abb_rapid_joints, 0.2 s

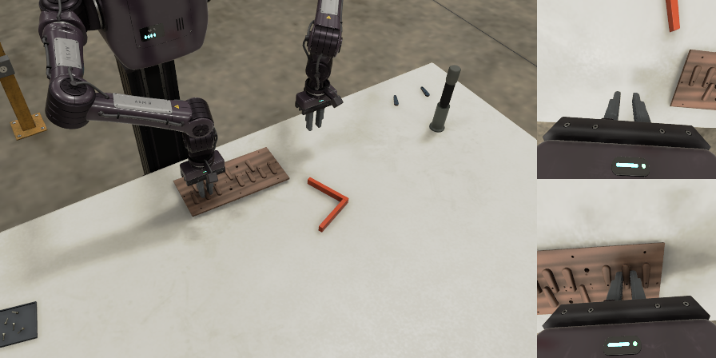R joints 84 19 -111 97 -68 -7 -11, 410 -43 27, -2 1 -100, -3 -100 -1, 13. L joints 92 73 -108 115 -75 -6 129, 389 328 92, 0 -1 -100, -3 -100 1, 21. Torso joints 715. Base. Camera 1348 -391 1148, -58 34 -74, 51 86 0
T_ROB_R: MoveAbsJ [84.1,19.0,-110.7,96.8,-67.7,-7.2,-11.3], vmax, fine, tool0;
T_ROB_R: g_MoveTo 13.1;
T_ROB_L: MoveAbsJ [92.0,73.0,-108.2,115.0,-74.8,-6.4,128.9], vmax, fine, tool0;
T_ROB_L: g_MoveTo 21.1;
Set_torso [715.4];
Set_base [0.0,0.0,0.0];

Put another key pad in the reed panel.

T_ROB_R: MoveAbsJ [84.1,18.8,-110.8,96.5,-67.8,-7.1,-11.3], vmax, fine, tool0;
T_ROB_R: g_MoveTo 28.1;
T_ROB_L: MoveAbsJ [92.0,72.9,-108.2,114.8,-74.9,-6.2,128.9], vmax, fine, tool0;
